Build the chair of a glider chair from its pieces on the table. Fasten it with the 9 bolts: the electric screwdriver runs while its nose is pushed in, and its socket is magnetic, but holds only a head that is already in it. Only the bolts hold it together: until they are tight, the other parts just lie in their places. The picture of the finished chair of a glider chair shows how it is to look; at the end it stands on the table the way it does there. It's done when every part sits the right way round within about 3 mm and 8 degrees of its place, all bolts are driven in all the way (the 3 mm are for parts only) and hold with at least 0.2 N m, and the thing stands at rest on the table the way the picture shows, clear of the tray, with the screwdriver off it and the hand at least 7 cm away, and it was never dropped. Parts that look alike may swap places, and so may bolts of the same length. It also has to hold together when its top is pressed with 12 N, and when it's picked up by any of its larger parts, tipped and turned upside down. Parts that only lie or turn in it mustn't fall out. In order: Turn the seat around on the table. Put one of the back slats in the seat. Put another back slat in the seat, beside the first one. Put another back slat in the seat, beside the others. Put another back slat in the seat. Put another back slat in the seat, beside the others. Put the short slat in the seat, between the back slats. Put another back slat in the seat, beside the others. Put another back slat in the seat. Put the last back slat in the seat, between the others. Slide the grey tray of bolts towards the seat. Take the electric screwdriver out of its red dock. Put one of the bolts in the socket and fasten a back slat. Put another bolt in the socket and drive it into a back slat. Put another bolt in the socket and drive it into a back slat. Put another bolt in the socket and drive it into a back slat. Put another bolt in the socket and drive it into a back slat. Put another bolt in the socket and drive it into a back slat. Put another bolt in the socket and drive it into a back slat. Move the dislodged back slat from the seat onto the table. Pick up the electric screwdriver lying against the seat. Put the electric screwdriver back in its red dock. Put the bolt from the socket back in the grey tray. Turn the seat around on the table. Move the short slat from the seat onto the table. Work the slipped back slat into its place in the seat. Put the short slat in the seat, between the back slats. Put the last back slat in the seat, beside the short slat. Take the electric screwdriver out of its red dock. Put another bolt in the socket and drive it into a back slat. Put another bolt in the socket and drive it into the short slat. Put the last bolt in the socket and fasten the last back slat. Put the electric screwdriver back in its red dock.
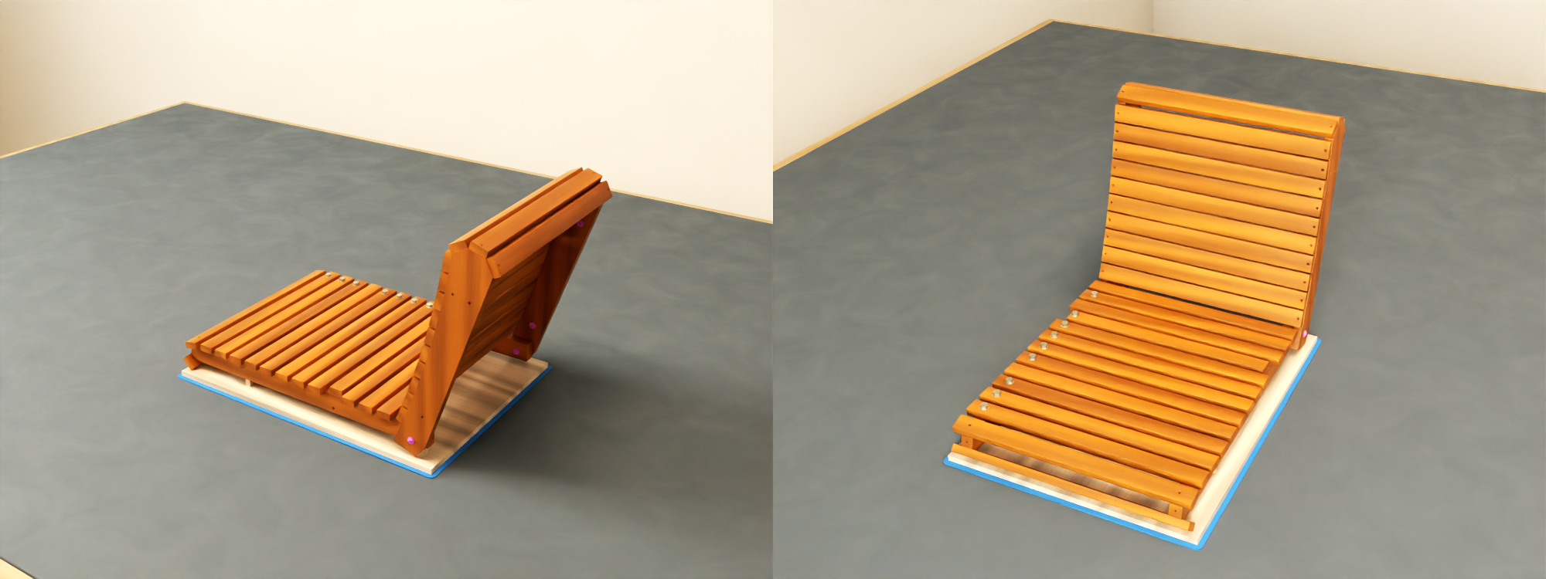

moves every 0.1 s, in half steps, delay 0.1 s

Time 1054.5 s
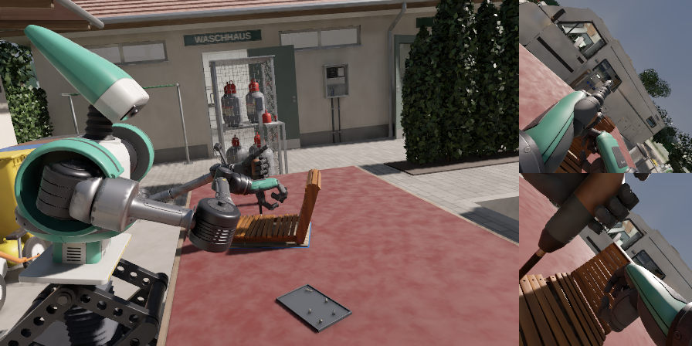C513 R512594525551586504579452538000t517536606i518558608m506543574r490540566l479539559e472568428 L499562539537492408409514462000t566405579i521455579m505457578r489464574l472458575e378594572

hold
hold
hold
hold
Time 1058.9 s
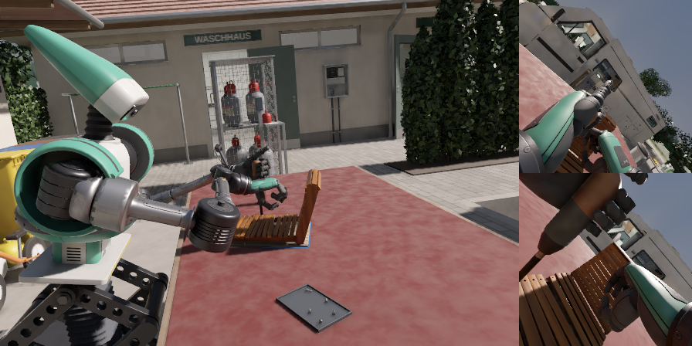C513 R512594525551586504579451538000t517536606i518558608m506543574r490540566l479539559e472568428 L500563539537492408409514462000t566405579i521455579m505457578r489464574l472457575e379595571

hold
hold
hold
hold
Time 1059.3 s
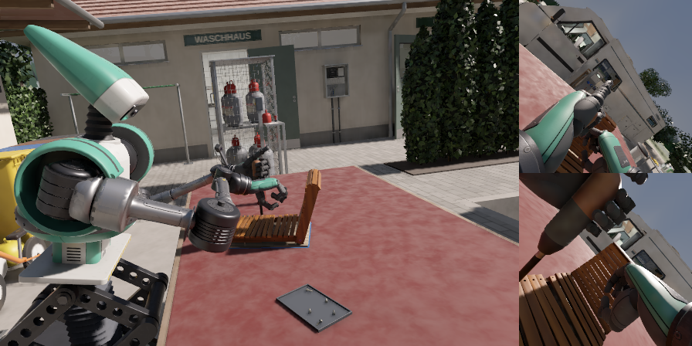C513 R512594525551586504579451538000t517536606i518558608m506543574r490540566l479539559e472568428 L500563539537492408409514462000t566405579i521455579m505457578r489464574l472457575e379595571

hold
hold
hold
hold
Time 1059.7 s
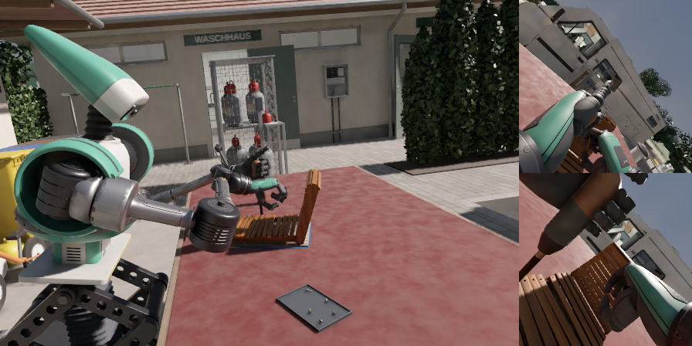C513 R512594525551586504579451538000t517536606i518558608m506543574r490540566l479539559e472568428 L500563539537492408409514462000t566405579i521455579m505457578r489464574l472457575e379595571

hold
hold
hold
hold
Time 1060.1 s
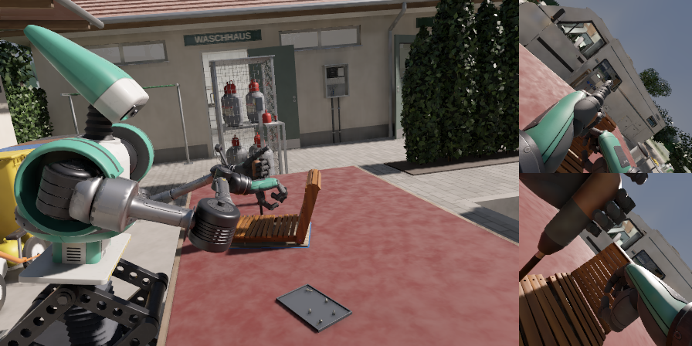C513 R512594525551586504579451538000t517536606i518558608m506543574r490540566l479539559e472568428 L500563539537492408409514462000t566405579i521455579m505457578r489464574l472457575e379595571

hold
hold
hold
hold
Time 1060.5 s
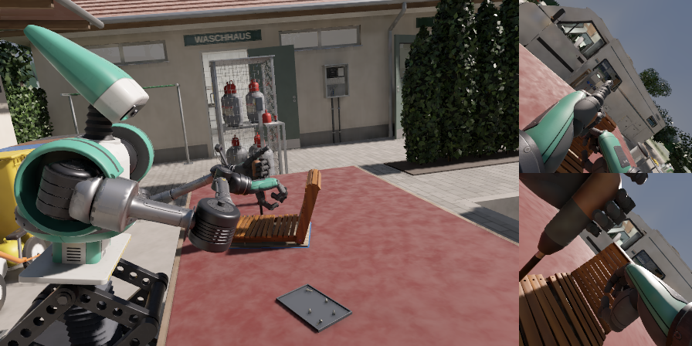C513 R512594525551586504579451538000t517536606i518558608m506543574r490540566l479539559e472568428 L500563539537492408409514462000t566405579i521455579m505457578r489464574l472457575e379595571

hold
hold
hold
hold
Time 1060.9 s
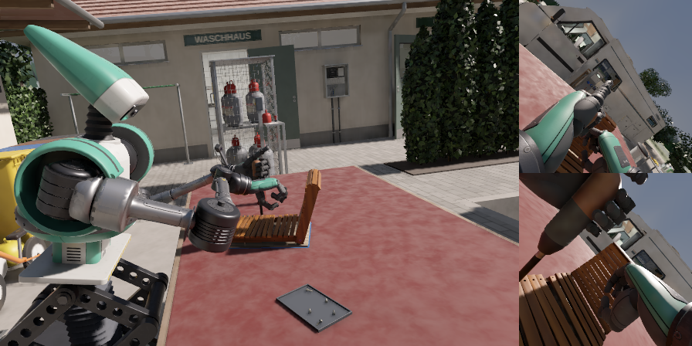C513 R512594525551586504579451538000t517536606i518558608m506543574r490540566l479539559e472568428 L500563539537492408409514462000t566405579i521455579m505457578r489464574l472457575e379595571

hold
hold
R498500499
R491500492497494501500
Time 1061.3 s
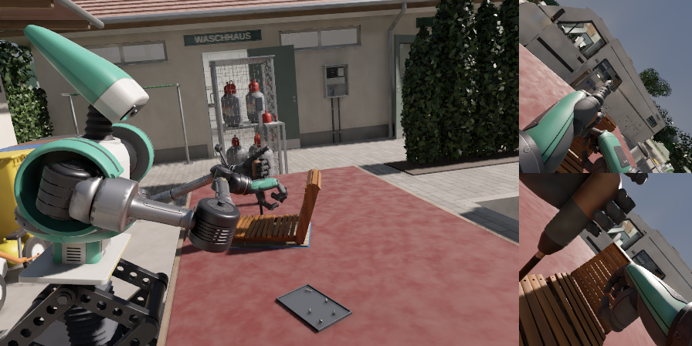C513 R512594525551586504579451538000t517536606i518558608m506543574r490540566l479539559e472568428 L500563539537492408409514462000t566405579i521455579m505457578r489464574l472457575e379595571

R483502479493486503500 L500500500498500499500
R471504464491476503500 L500502500
R462506452490468505500e509488420 L500506500498500499500
R457508438486458507500 L500508500
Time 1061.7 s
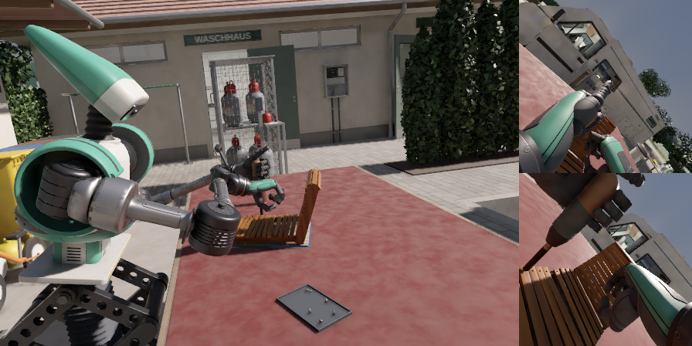C513 R509594522549587506575454547000t517536606i518558608m506543574r490540566l479539559e473568421 L500563539537492408409514462000t566405579i521455579m505457578r489464574l472457575e379595571

R453508426483452508500 L501510498496500499500
R452512421480446508500 L501510498
R454510420480444508500
R462510420479442510500e481444387
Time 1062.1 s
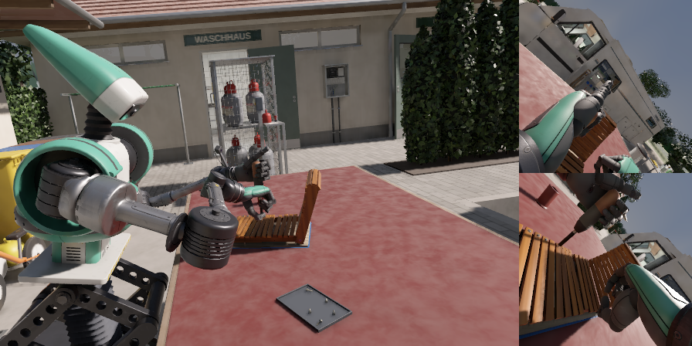C513 R499596508543590510558463573000t517536606i518558608m506543574r490540566l479539559e473564400 L500564539537491408409514462000t567405579i521455579m505457578r489464574l472457575e379596570

R464512419479442510500
R472510422479442510500
R477508425479442510500 L500506500
R486508426479442510500
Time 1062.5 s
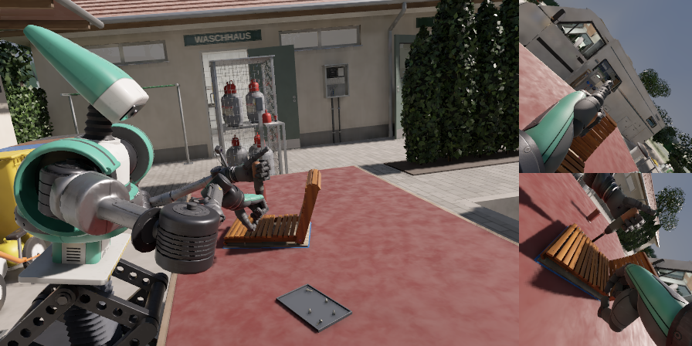C513 R491599492534593512526478594000t517536606i518558608m506543574r490540566l479539559e468553379 L500564539537492408409514462000t567405579i521455579m505457578r489464574l472457575e379596570

R492508425479444510500
R499508425479444510500
R504508428479442510500
R510510430479442510500
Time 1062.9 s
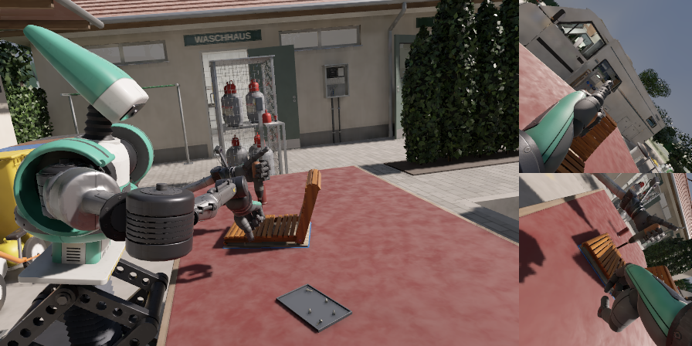C513 R489600477524597509489493599000t517536606i518558608m506543574r490540566l479539559e462543369 L500565539537492408409514462000t567405579i521455579m505457578r489464574l472457575e379596570

R514510431479442510500
R519510431479442510500
R525510433479442510500 L500506500
R533510435479442510500e525496531
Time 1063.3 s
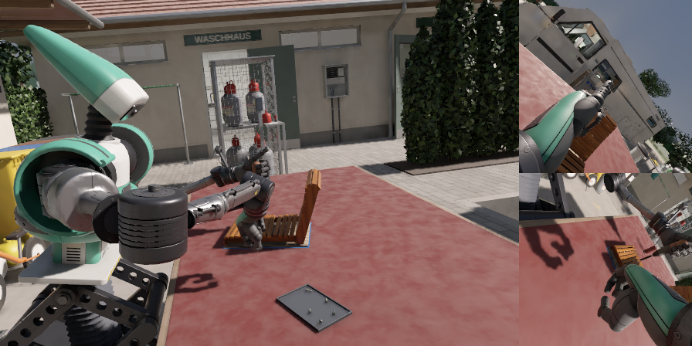C513 R490603463516599504452504588000t517536606i518558608m506543574r490540566l479539559e461543367 L500565539537492408409514462000t567405579i521455579m505457578r489464574l472457575e379596570

R538510434477442509500
R544510436477442509500
R549510436477442509500
R555510438477442509500
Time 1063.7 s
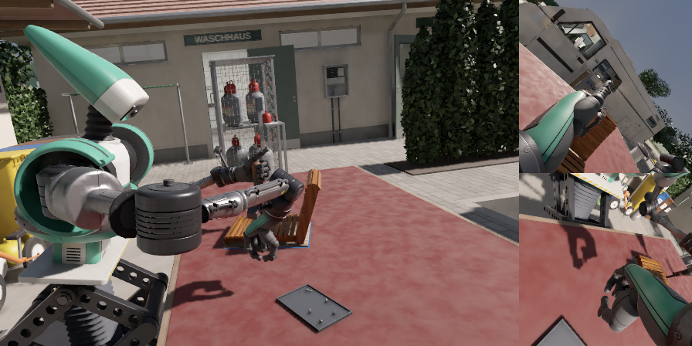C513 R497605450510599495422511561000t517536606i518558608m506543574r490540566l479539559e466543373 L500565539537492408409514462000t567405579i521455579m505457578r489464574l472457575e379596570

R561510440476442508500e533492562
R567510441477442506500
R572510442477444506500
R572512444478448507500 L500506500
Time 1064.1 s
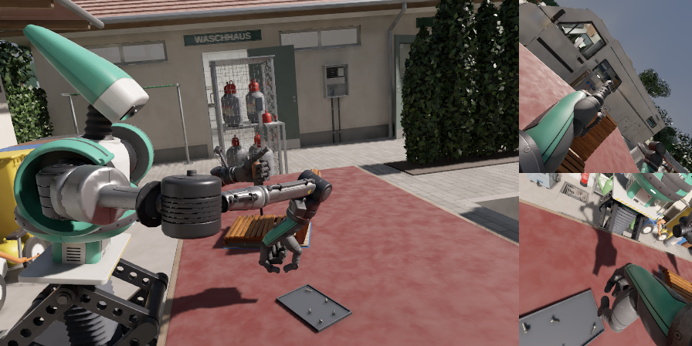C513 R509607437509598485404512524000t517536606i518558608m506543574r490540566l479539559e472542385 L500565539537492408409514462000t567405579i521455579m505457578r489464574l472457575e379596569

R569512449480452506500
R563512458482458505500
R557514463485462505500
R547516471488470504500
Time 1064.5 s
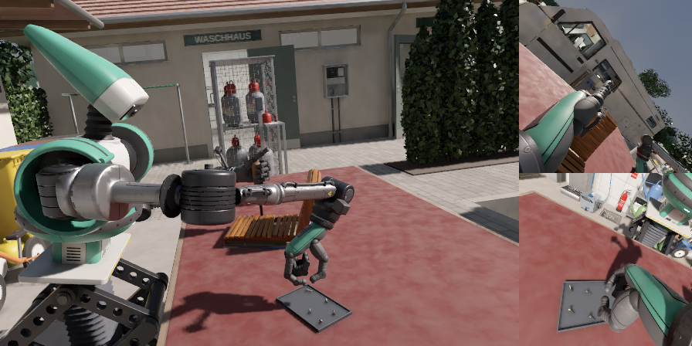C513 R522609426511597476401508491000t517536606i518558608m506543574r490540566l479539559e477543397 L500565539537492408409514462000t567405579i521455579m505457578r489464574l472457575e379596569

R540518476490476501500
R526520486493484500500
R513522494
R503516499
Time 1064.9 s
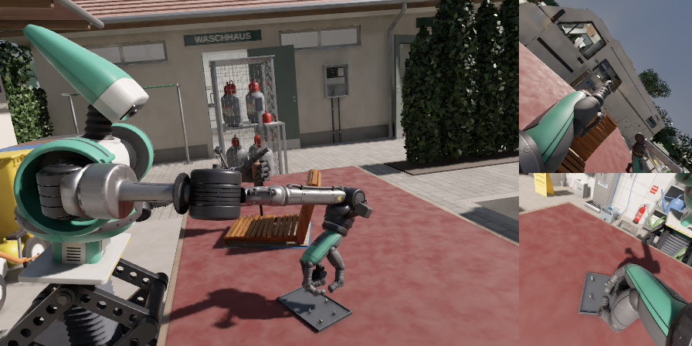C513 R530613421513595472404505473000t517536606i518558608m506543574r490540566l479539559e478546406 L500565539537491408409514462000t567405579i521455579m505457578r489464574l472457575e379596569

hold
hold
hold
R502500501
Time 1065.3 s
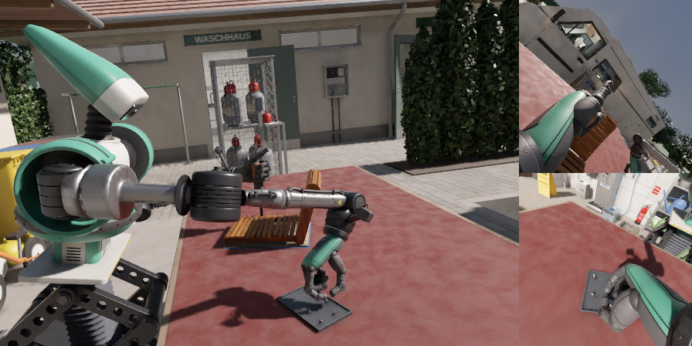C513 R530615421513595472404505473000t517536606i518558608m506543574r490540566l479539559e478547407 L500565539537491408409514462000t567405579i521455579m505457578r489464574l472457575e379596569

hold
Lr500500495
Lr500500495
hold
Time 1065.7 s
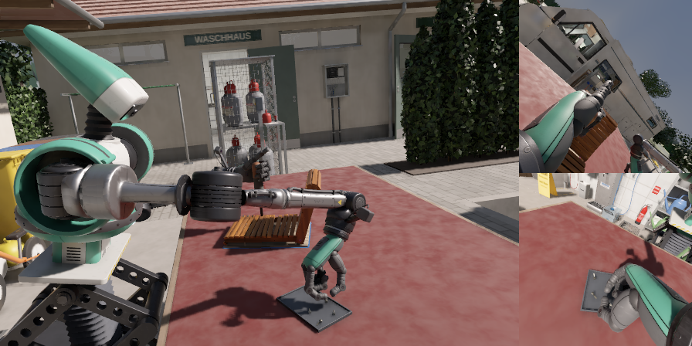C513 R530615421513595472404505473000t517536606i518558608m506543574r490540566l479539559e478547407 L500565539538491408409514461000t567405579i521455579m505457578r489464573l471457575e378596569

hold
hold
hold
hold
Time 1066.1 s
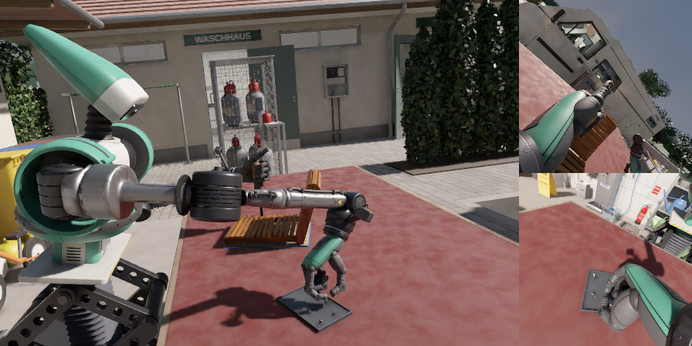C513 R530615421513595472404505473000t517536606i518558608m506543574r490540566l479539559e478547407 L500565539537491408409514462000t567405579i521455578m505457578r489464573l472457575e379596569

hold
hold
hold
hold
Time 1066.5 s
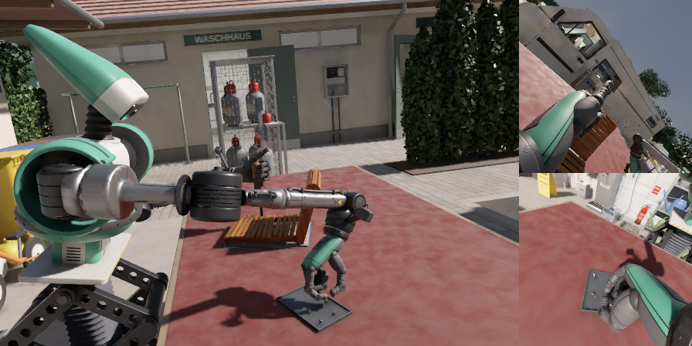C513 R530615421513595472404505473000t517536606i518558608m506543574r490540566l479539559e478547407 L500565539537491408409514462000t567405579i521455578m505457578r489464573l472457575e379596569

hold
hold
hold
hold
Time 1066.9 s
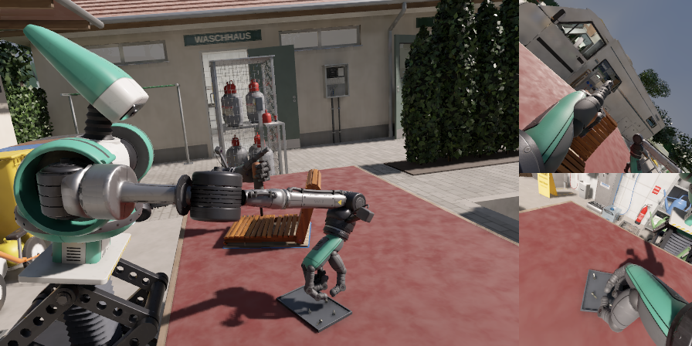C513 R530615421513595472404505473000t517536606i518558608m506543574r490540566l479539559e478547407 L500565539537491408409514462000t567405579i521455578m505457578r489464573l472457575e379596569

hold
hold
hold
hold
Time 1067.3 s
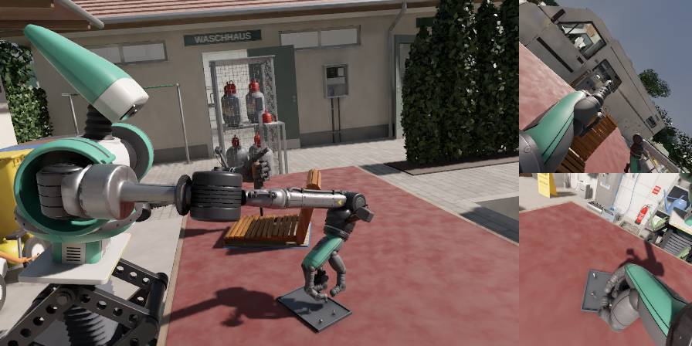C513 R530615421513595472404505473000t517536606i518558608m506543574r490540566l479539559e478547407 L500565539537491408409514462000t567405579i521455578m505457578r489464573l472457575e379596569

hold
hold
hold
hold
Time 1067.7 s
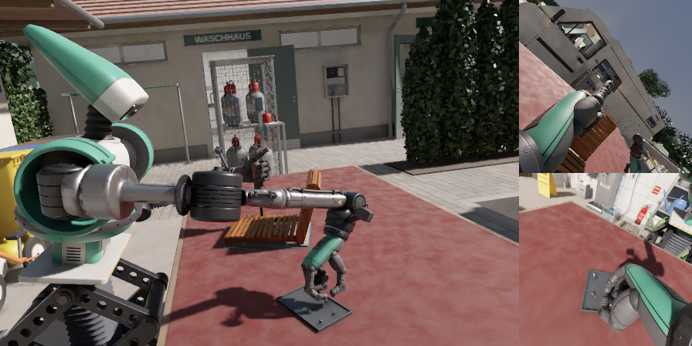C513 R530615421513595472404505473000t517536606i518558608m506543574r490540566l479539559e478547407 L500565539537491408409514462000t567405579i521455578m505457578r489464573l472457575e379596569

hold
hold
hold
hold
